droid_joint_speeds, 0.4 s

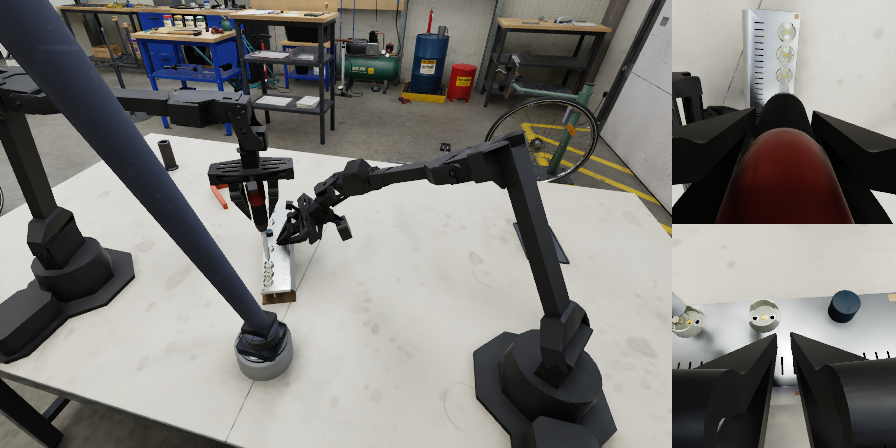R joints 58 33 86 54 45 92, 255 67 52, -27 65 -71, 92 38 0, 8. L joints 72 10 85 1 83 95, 185 74 181, 0 -2 -100, -39 92 -2, 34. Camera -310 -211 571, 77 20 -60, 26 -97 1

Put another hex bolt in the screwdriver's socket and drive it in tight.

[0.00, 0.00, 0.00, 0.00, 0.00, 0.00, 0.87, -0.01, 0.00, 0.03, 0.00, -0.04, 0.00, 0.64]
